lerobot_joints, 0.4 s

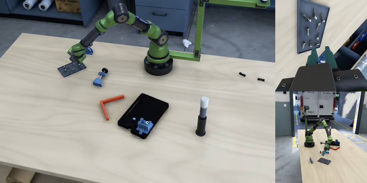R joints 40 40 -27 101 -51 48 -22, 110 -471 75, -50 -43 -75, -19 -79 58, 23. Camera 1487 334 1287, -68 -22 -70, -26 97 -5
{"j1.pos": 39.6, "j2.pos": 39.5, "j3.pos": -26.6, "j4.pos": 101.2, "j5.pos": -51.1, "j6.pos": 47.9, "j7.pos": -21.6, "grip.pos": 24}

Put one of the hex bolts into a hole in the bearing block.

{"j1.pos": 37.3, "j2.pos": 44.0, "j3.pos": -27.6, "j4.pos": 103.1, "j5.pos": -61.4, "j6.pos": 47.3, "j7.pos": -36.3, "grip.pos": 24}
